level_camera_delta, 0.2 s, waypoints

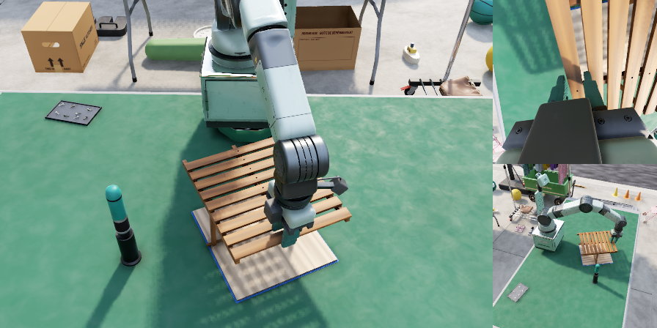R 73 731 585, -6 99 12, -42 -13 90, 30. Camera 910, 0 68 73, 100 0 0

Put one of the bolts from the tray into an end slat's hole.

R500500502
